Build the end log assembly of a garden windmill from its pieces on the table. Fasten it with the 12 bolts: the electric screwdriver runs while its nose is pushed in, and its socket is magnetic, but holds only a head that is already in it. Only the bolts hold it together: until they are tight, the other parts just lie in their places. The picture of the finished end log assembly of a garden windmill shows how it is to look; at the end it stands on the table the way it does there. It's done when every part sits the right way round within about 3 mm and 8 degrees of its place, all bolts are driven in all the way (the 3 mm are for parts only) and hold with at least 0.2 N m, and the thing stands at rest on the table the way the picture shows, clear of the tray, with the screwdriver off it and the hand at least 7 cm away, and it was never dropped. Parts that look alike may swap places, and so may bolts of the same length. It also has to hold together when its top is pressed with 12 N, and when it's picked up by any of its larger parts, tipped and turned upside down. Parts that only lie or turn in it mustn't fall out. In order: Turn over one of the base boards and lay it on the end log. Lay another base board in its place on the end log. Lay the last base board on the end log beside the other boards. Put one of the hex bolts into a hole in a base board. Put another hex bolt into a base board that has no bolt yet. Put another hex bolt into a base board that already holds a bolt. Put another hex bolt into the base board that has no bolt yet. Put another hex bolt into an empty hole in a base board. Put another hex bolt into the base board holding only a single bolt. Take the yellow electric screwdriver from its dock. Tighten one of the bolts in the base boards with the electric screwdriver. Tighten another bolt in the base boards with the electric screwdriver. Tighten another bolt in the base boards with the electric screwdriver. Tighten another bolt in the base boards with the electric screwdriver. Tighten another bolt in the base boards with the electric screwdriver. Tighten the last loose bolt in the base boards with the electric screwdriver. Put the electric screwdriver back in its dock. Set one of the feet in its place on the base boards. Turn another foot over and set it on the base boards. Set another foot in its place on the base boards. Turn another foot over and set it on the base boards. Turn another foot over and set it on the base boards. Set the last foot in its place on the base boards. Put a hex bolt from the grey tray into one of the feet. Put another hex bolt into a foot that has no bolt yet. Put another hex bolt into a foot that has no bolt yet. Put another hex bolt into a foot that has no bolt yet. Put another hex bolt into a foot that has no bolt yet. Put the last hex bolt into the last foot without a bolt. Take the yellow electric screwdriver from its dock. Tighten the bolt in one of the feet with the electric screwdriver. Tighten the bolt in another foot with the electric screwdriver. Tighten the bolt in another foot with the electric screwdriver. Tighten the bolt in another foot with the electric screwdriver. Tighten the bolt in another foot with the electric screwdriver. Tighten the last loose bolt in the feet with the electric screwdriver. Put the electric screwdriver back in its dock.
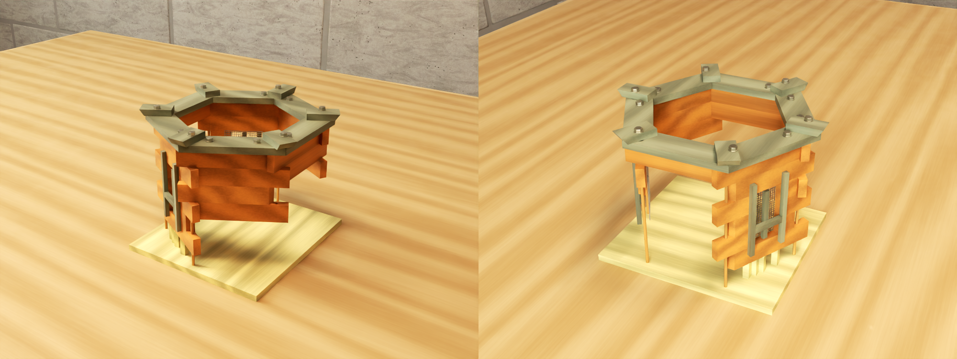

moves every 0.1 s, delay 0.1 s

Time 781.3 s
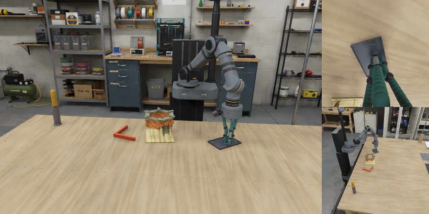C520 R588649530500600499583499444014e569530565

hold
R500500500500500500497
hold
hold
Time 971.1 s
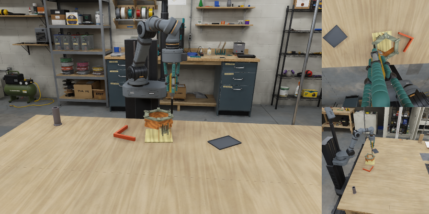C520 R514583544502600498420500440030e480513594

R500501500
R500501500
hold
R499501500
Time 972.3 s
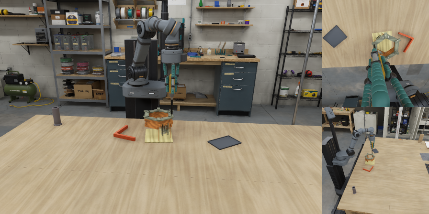C520 R513584544502600498420501440030e480513594

R500504500
hold
R500504500
hold
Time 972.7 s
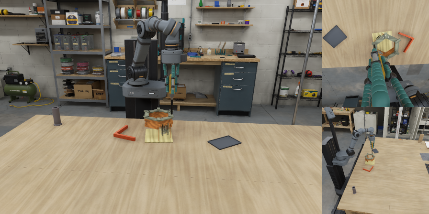C520 R514584544502600498420501440030e480513594

R499504500
hold
R499504500
hold
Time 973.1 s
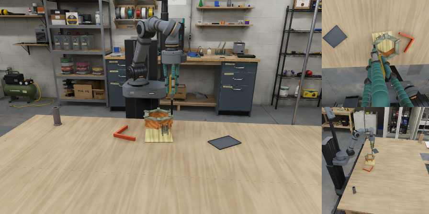C520 R514585544503600498420501440030e479513594

R500504500
hold
R500504499
hold
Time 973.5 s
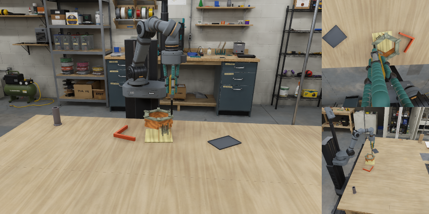C520 R514585544502600498420501440030e479513595

R500504499
R499505500
hold
hold
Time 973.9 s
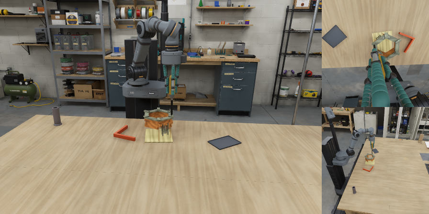C520 R514586544502600498420501440030e479513594

R500504499
hold
hold
hold
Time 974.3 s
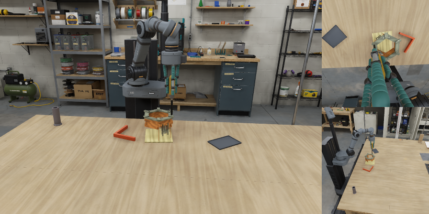C520 R514586544502600498420501440030e479513594

R500505500
R500507500
hold
R500507499
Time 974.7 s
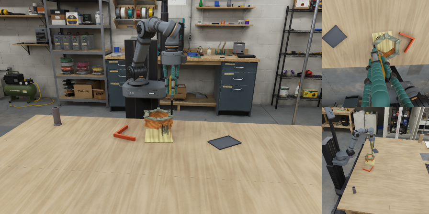C520 R514586544502600498420501440030e479513594

R500508499
hold
hold
R500508499
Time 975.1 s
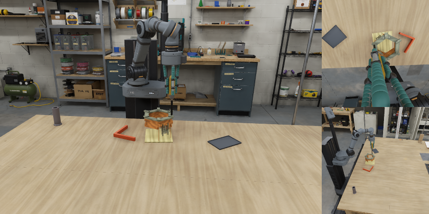C520 R514586544502600498420501440030e479513594

R500509499
hold
R500508499
hold
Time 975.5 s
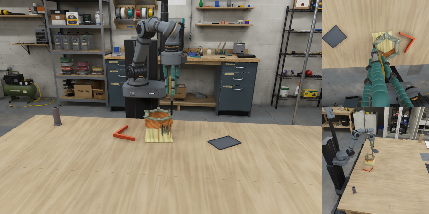C520 R514586544502600498420500440030e479513594

hold
R500508499
hold
R500509499
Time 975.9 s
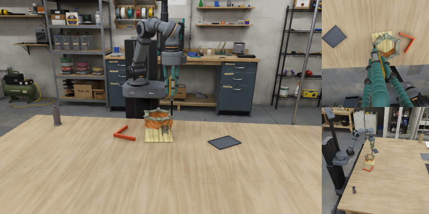C520 R514587544502600498420501440030e479513594

hold
hold
R500508499
hold
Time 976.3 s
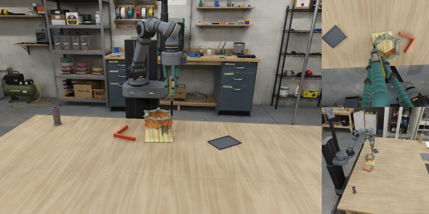C520 R514587544502600498420500440030e479513594

hold
hold
R500508499
hold
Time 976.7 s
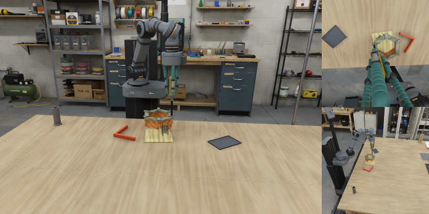C520 R514587544502600498420501439030e479513594

R500508499
R499508500
hold
R500500498501500500500
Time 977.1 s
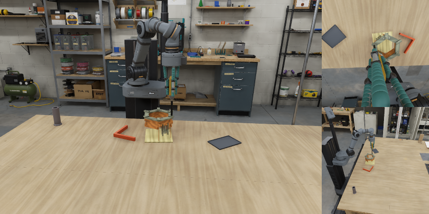C520 R514588544502600497421500439030e479513595

hold
hold
R500503500499500500500
hold
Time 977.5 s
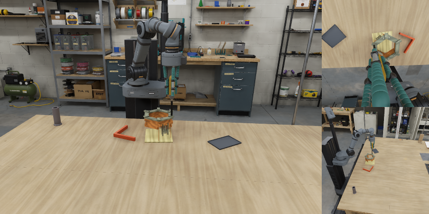C520 R513587544502600499421501439030e480513594

R500502499
R500500499
R500498499
R500498504496500501500
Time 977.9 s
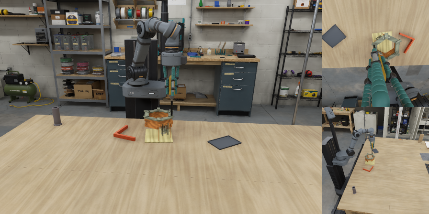C520 R513587544502600498421500439030e479513594

R500498511490500501500
R501499516485500501500
R501499519485500501500
R502500518487500502500
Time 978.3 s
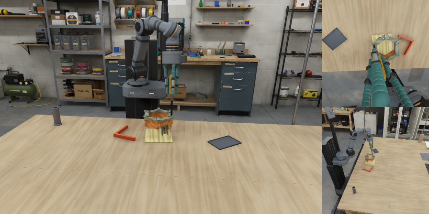C520 R514587548501599484421491440030e475509605

R502502516488500502500
R502504515489500501500
R501504514490500501500
R500501510494500501500
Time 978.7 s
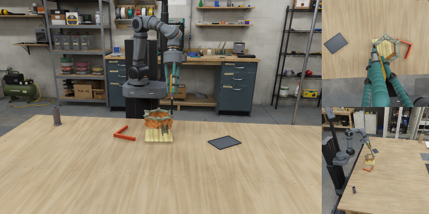C520 R515588555498593463421476443030e470506617

R500499505
R500497503501500500500
R500497505498500500500
R500492506500494502500
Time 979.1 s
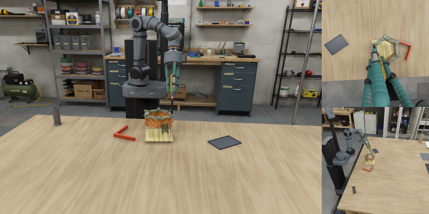C520 R515588558498591458422472444030e469506620

R500486503505486506500
R500485499510479508500
R500489500513474508500
R500492501514471507500
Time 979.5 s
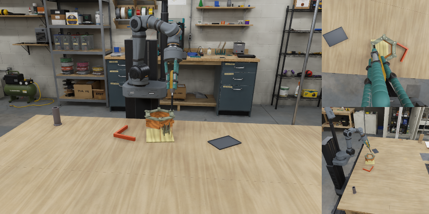C520 R515583559499593463436471429030e468506619

R500493501513470507500
R500494501513470505500
R500495501512471503500
R499496501511474502500
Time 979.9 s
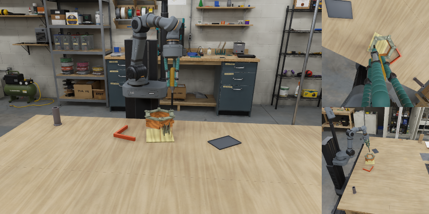C520 R515580560501599484476485404030e471507612

R500497501509478501500
R501500501506484500500
R501502503504489500500
R500501503502494500500
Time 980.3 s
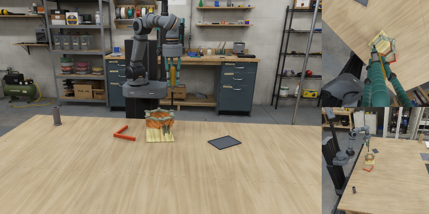C520 R515579560503600499508498400030e474509605

hold
hold
hold
hold
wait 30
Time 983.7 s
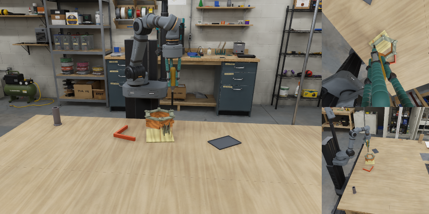C520 R515580561503600501514500401030e474509604

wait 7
R499501502
R498503504
R496504506
R496505506499500500500
R497505505
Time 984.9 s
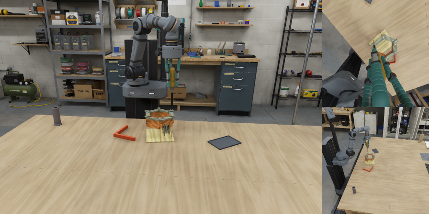C520 R514581562503600500514500401030e472509606

R498504504
R499504502
R499503500
hold
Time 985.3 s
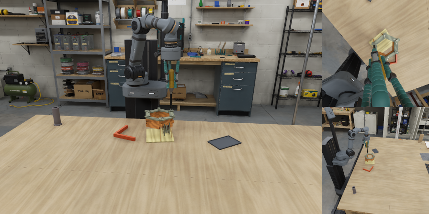C520 R513583564503600499514499401030e471508607

hold
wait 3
R500500501
R500502501
R500502500
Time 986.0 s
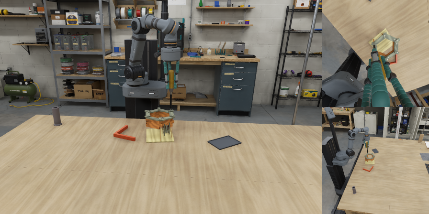C520 R513584564503600500514499401030e471508607

R500501500
R500501500
hold
hold
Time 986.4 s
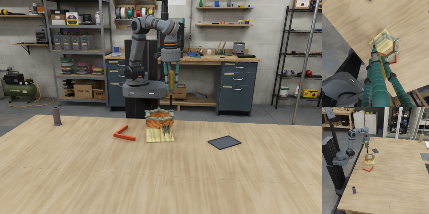C520 R513585564503600500514499401030e471508607

hold
hold
hold
hold
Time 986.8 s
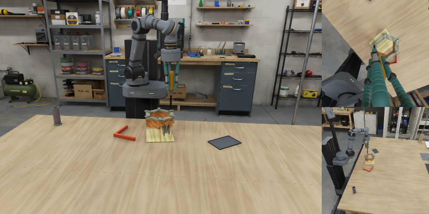C520 R513585564503600500514499401030e471508607

hold
hold
R500501500
R500503501
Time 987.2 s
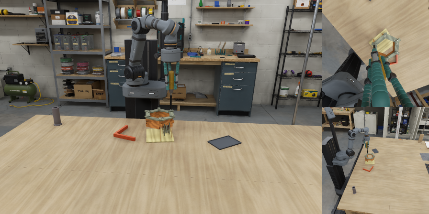C520 R513585564503600500514499401030e471508607

R500504500
R500505500500499500500
R500505500
R500504500
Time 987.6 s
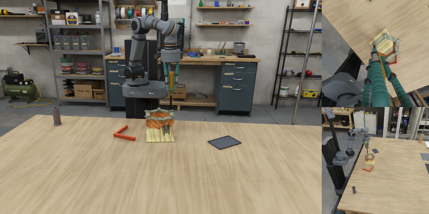C520 R513586564503600499514499401030e471508607

R500504500
hold
R500504500
R500504500
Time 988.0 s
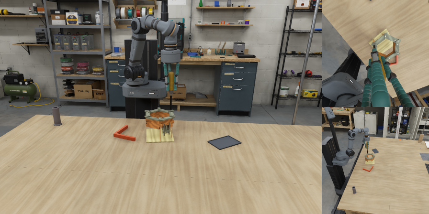C520 R513586564503600499514499401030e471508607

hold
R500505500
hold
hold
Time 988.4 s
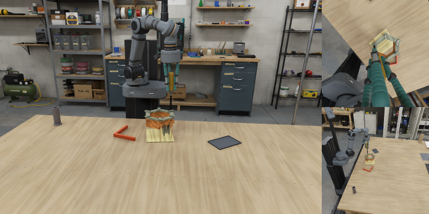C520 R513587564503600499515499401030e471508607

hold
hold
R500504500
hold
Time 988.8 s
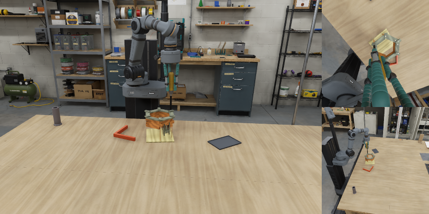C520 R513587564503600499515499401030e471508607

hold
hold
R500504500
R500505500
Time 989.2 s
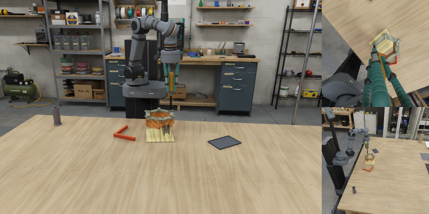C520 R513587564503600499515499401030e471508607

R500506500
R500507500
hold
R500508500
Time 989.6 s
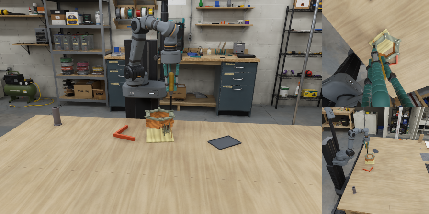C520 R513587564503600499515499401030e471508607

hold
hold
hold
R501508500
